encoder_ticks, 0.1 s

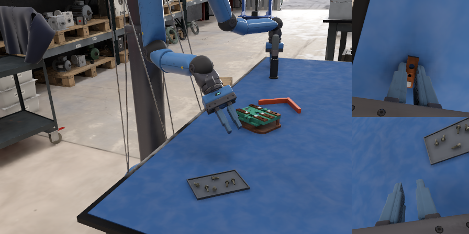R joints 30 -5 102 1 -50 -157, 500 -459 103, 63 -37 -68, -70 -65 -30, 22. L joints 56 19 69 0 -87 -130, 340 605 13, 0 1 -100, 96 27 0, 16. Torso joints 716. Base. Camera 846 -1384 559, -47 79 -39, 87 49 -6
2394,1988,3207,2058,1483,267,22,2686,2259,2829,2048,1059,565,16,716,0,0,2048

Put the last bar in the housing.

2394,1989,3206,2058,1483,267,22,2672,2258,2845,2048,1044,578,0,716,0,0,2048
